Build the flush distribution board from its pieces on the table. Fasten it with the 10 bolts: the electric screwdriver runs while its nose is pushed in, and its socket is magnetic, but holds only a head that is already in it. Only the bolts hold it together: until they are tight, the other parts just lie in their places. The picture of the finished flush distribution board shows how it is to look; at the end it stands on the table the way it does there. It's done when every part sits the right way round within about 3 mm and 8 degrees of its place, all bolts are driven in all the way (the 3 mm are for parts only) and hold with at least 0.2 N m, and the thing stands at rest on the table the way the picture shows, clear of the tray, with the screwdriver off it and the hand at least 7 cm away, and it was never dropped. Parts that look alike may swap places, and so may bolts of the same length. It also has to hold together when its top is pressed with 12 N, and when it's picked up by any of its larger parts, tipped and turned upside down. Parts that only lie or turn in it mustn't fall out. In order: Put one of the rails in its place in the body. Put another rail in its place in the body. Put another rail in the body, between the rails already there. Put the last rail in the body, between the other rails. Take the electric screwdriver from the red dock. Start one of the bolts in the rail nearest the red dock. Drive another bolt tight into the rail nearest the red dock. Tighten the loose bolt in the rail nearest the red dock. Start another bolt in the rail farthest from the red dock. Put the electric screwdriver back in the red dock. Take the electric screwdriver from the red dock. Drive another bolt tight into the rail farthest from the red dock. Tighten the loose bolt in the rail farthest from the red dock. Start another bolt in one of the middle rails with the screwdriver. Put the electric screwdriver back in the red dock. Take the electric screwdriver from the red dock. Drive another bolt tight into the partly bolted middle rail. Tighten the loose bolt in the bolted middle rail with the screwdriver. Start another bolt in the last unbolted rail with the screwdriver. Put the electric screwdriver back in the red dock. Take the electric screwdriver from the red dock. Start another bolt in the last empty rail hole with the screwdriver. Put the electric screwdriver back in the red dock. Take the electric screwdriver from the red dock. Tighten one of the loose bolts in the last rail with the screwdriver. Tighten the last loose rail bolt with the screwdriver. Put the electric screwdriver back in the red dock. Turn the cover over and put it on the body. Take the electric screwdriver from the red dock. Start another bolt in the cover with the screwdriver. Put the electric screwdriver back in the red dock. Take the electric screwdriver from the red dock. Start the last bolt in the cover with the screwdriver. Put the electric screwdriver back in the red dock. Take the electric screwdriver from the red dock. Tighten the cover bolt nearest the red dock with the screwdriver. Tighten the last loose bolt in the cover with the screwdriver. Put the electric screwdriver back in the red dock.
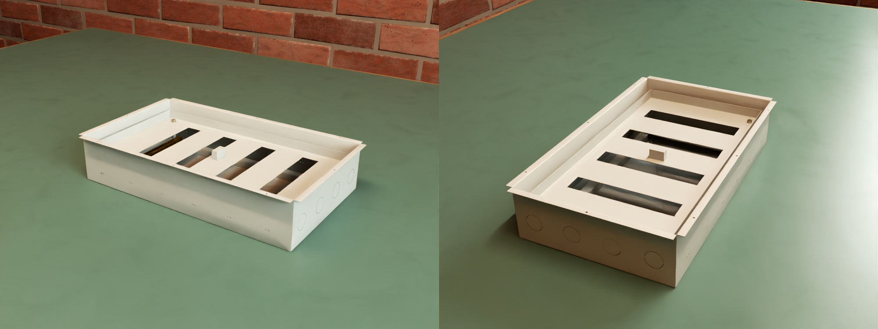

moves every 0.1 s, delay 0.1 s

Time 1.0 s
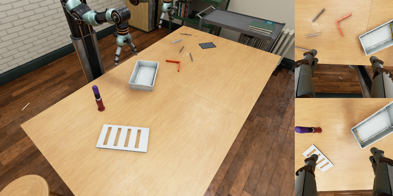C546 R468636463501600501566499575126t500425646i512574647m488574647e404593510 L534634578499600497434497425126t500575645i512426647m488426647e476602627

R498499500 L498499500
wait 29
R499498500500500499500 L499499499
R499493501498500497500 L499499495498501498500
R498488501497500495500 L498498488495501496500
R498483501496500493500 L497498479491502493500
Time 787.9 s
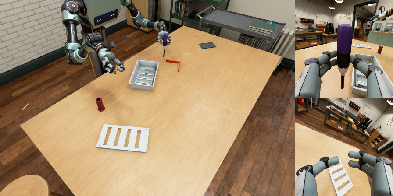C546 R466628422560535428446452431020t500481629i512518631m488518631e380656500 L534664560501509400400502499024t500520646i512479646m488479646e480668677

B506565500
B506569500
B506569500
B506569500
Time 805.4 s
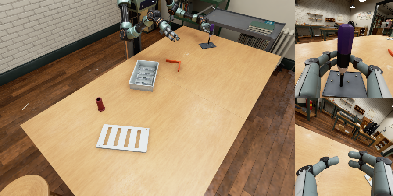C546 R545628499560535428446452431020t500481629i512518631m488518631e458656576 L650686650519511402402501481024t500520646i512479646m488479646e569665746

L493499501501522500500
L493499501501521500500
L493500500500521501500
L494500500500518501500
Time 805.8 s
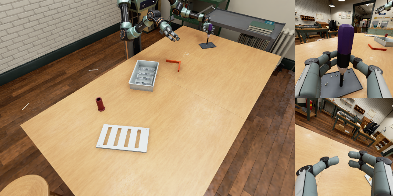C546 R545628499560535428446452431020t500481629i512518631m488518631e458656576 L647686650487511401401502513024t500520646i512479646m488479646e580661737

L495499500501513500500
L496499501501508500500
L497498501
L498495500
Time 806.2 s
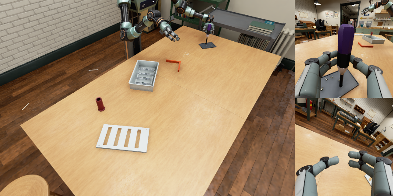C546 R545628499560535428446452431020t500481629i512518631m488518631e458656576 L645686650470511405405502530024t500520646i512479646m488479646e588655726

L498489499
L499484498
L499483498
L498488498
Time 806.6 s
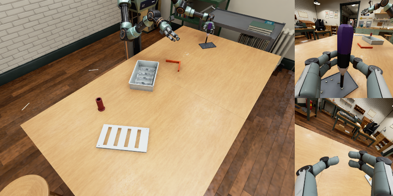C546 R545628499560535428446452431020t500481629i512518631m488518631e458656576 L645682649470511405405502530024t500520646i512479646m488479646e587655728

L498493499
hold
hold
hold
hold
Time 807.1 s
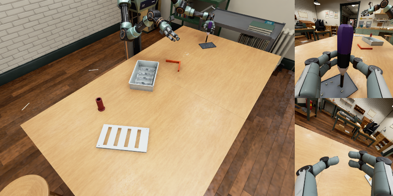C546 R545628499560535428446452431020t500481629i512518631m488518631e458656576 L645680649470511405405501530024t500520646i512479646m488479646e587656729

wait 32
L500496498500498498500m500519492
L502493496500496497500
L505489494500493495500
L507487494501489494500
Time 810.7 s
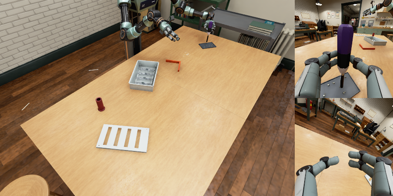C546 R545628499560535428446452431020t500481629i512518631m488518631e458656576 L646678647475512404404505526024t500520646i512479646m488479646e586656730

L506488497501485496500m500519493
L505491501501482498500
L500496505500481502500
L495500508499481504500
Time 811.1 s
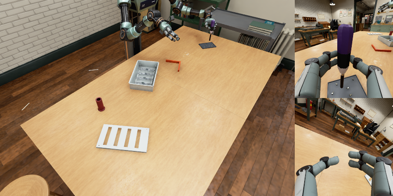C546 R545628499560535428446452431020t500481629i512518631m488518631e458656576 L650674646499515401400509503024t500520646i512479646m488479646e580660739

L491504508498483505500
L488506505497486505500
L488507502497490503500
L491507501498494502500
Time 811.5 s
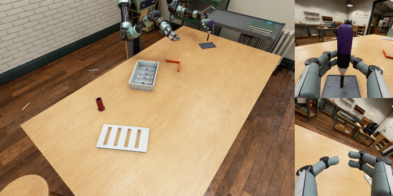C546 R545628499560535428446452431020t500481629i512518631m488518631e458656576 L647677649521513403402501479024t500520646i512479646m488479646e570663751

L495507500
L498505500
hold
hold
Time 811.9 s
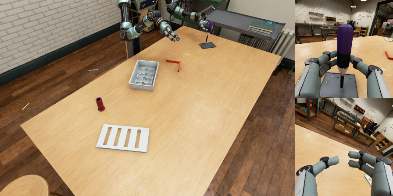C546 R545628499560535428446452431020t500481629i512518631m488518631e458656576 L645680649524512404403499476024t500520646i512479646m488479646e566665752

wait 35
L499499501
L498501501
L498504501499500500500
L498506502
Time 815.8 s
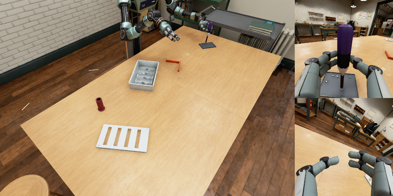C546 R545628499560535428446452431020t500481629i512518631m488518631e458656576 L645681649524512404403500476024t500520646i512479646m488479646e566665752

L498508502499499499500
L498507502
L499504502
L499502501
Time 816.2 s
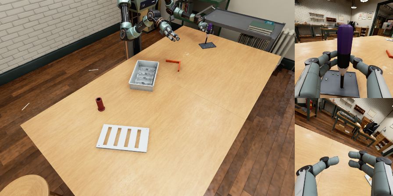C546 R545628499560535428446452431020t500481629i512518631m488518631e458656576 L645685650525511404403500475024t500520646i512479646m488479646e565666751

L499501500
L499500500
hold
hold
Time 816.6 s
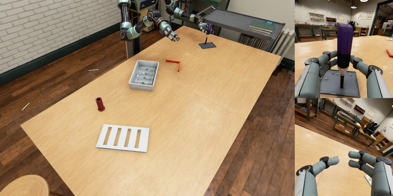C546 R545628499560535428446452431020t500481629i512518631m488518631e458656576 L645685650525511404403500475024t500520646i512479646m488479646e565666750

hold
hold
hold
hold
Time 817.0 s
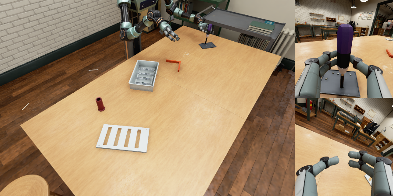C546 R545628499560535428446452431020t500481629i512518631m488518631e458656576 L645685650525511404403500475024t500520646i512479646m488479646e565666750

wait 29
L499499501500501500500
L498499501
L497499501500505500500
L495499501500511500500
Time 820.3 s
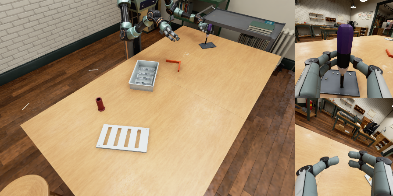C546 R545628499560535428446452431020t500481629i512518631m488518631e458656576 L644685650524511404403500476024t500520646i512479646m488479646e565666751

L495499501500517500500i500517494
L495499501500520500500
L495499501500521501500
L495499501500521501500
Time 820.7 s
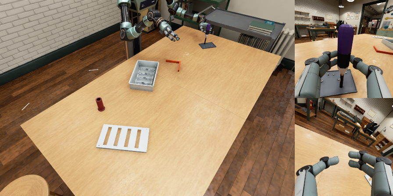C546 R545628499560535428446452431020t500481629i512518631m488518631e458656576 L642685650502511401400501498024t500520646i512479646m488479646e571664746

L495499501500521500500
L494499500500520500500
L494499500500518500500
L495499500501513500500
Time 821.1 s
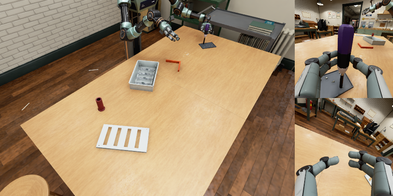C546 R545628499560535428446452431020t500481629i512518631m488518631e458656576 L639685650471511405404500530024t500520646i512479646m488479646e583659732

L496498500501508500500
hold
L498493500
L498488499
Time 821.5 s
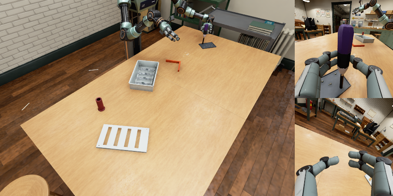C546 R545628499560535428446452431020t500481629i512518631m488518631e458656576 L638685650458511410409500542024t500520646i512479646m488479646e588655725

L498484498
L498485497
L498489498
hold
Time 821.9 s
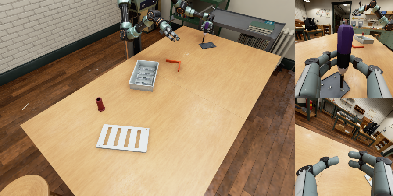C546 R545628499560535428446452431020t500481629i512518631m488518631e458656576 L638681649458511410409500542024t500520646i512479646m488479646e587656727

hold
hold
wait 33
L499498500
L502497498502499501500
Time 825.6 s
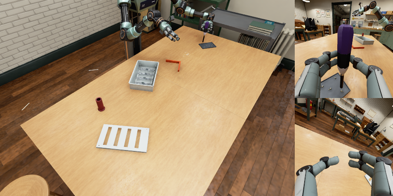C546 R545628499560535428446452431020t500481629i512518631m488518631e458656576 L638680649458511410409500542024t500520646i512479646m488479646e587656727

L506495494505497502500
L512493489509494503500
L517493485512492503500
L521492482515489504500
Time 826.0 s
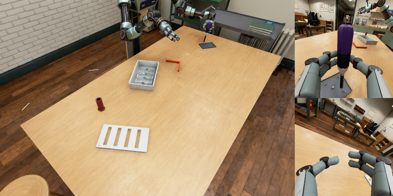C546 R545628499560535428446452431020t500481629i512518631m488518631e458656576 L642678645463519409407493536024t500520646i512479646m488479646e588655726

L523492481518487505500
L523492482518485504500
L523493484517484502500
L521496486516483502500
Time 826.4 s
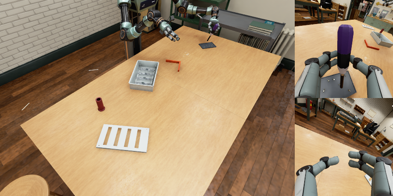C546 R545628499560535428446452431020t500481629i512518631m488518631e458656576 L653677637480541411403480513024t500520646i512479646m488479646e590652721

L521498488515482501500
L518501491515482500500
L517501493515481500500
L515503495514480500500
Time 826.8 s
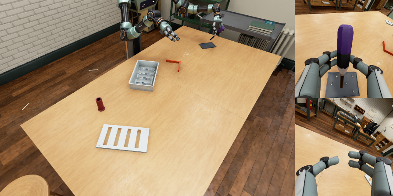C546 R545628499560535428446452431020t500481629i512518631m488518631e458656576 L663678632502561421404479482024t500520646i512479646m488479646e591651715

L513504498513481499500
L510505500513481499500
L508506501513480499500
L505506503512479498500
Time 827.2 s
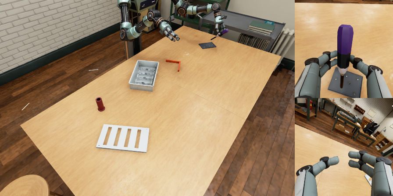C546 R545628499560535428446452431020t500481629i512518631m488518631e458656576 L669681631523575439414486451024t500520646i512479646m488479646e589652708

L502506504512479498500
L499506505511479498500
L497505506510479498500
L493505506509478499500
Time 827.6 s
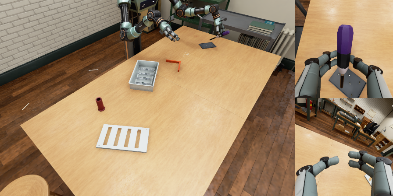C546 R545628499560535428446452431020t500481629i512518631m488518631e458656576 L671684633541583462434499425024t500520646i512479646m488479646e584654700

L490504505508478499500
L489505504506480498500
L488507504505482498500
L490508503504486499500
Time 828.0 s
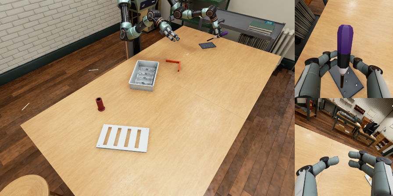C546 R545628499560535428446452431020t500481629i512518631m488518631e458656576 L667687635551585486461509409024t500520646i512479646m488479646e578656691

L493508502502491500500
L496507502501495500500
L498506501
L499502501
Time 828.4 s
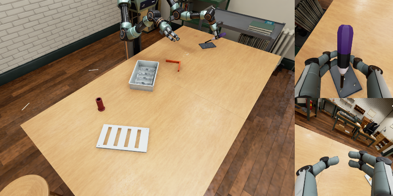C546 R545628499560535428446452431020t500481629i512518631m488518631e458656576 L665692636552585495472512405024t500520646i512479646m488479646e574656688

hold
hold
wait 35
L498499502
L495501504500499500500
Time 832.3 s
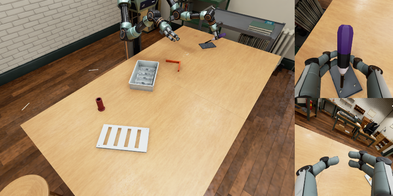C546 R545628499560535428446452431020t500481629i512518631m488518631e458656576 L665692636552585495472512405024t500520646i512479646m488479646e574657688

L492504506
L491506507500498500500
L492505506
L495504503
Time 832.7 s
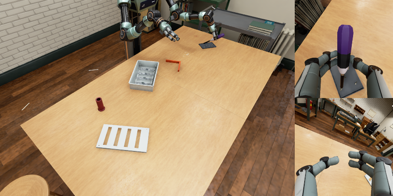C546 R545628499560535428446452431020t500481629i512518631m488518631e458656576 L662695638552585496474512404024t500520646i512479646m488479646e572659689

L497502502
hold
hold
hold
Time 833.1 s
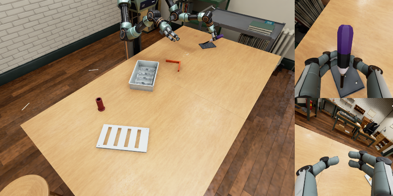C546 R545628499560535428446452431020t500481629i512518631m488518631e458656576 L661696638552585496474512404024t500520646i512479646m488479646e571660690

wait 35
L498498502
L497498502
L496499502
L495499503
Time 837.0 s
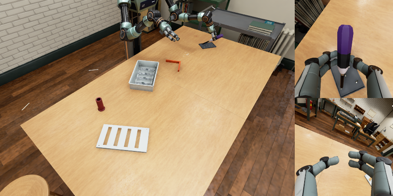C546 R545628499560535428446452431020t500481629i512518631m488518631e458656576 L661696638552585496474512404024t500520646i512479646m488479646e570661690

L495499505500499500500
L495498507500496500500
L495498509500493500500
L495498509500492499500
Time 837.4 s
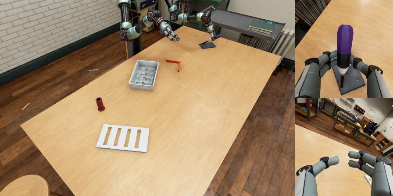C546 R545628499560535428446452431020t500481629i512518631m488518631e458656576 L659696641552585499478512403024t500520646i512479646m488479646e569662691

L496499508500493500500
L495499505500496500500
L495498502
L494498500
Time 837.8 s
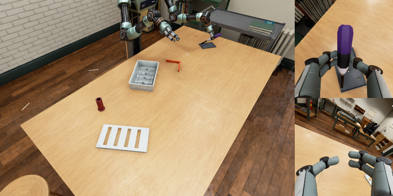C546 R545628499560535428446452431020t500481629i512518631m488518631e458656576 L657697643553585503486512402024t500520646i512479646m488479646e568663691

L495497500
hold
hold
hold
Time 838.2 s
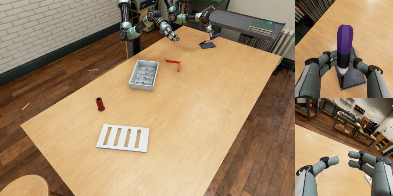C546 R545628499560535428446452431020t500481629i512518631m488518631e458656576 L656697643553585503486512402024t500520646i512479646m488479646e566664691

hold
hold
hold
hold
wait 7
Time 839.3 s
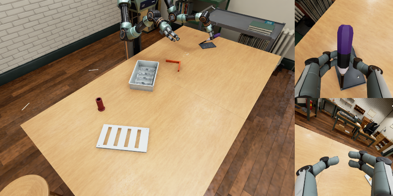C546 R545628499560535428446452431020t500481629i512518631m488518631e458656576 L656697643553585503486512402024t500520646i512479646m488479646e566664691

hold
hold
hold
hold
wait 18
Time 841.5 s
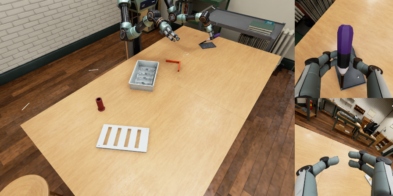C546 R545628499560535428446452431020t500481629i512518631m488518631e458656576 L656697643553585503486512402024t500520646i512479646m488479646e566664691

hold
hold
hold
L498498501
hold
hold
L498499501
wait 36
L499499501500500501500
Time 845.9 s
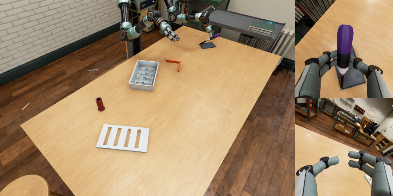C546 R545628499560535428446452431020t500481629i512518631m488518631e458656576 L656696643553585503486512402024t500520646i512479646m488479646e566664691

L500500501500500502500
L501501500501500503500
L502502500501500504500
L503503500500501506500
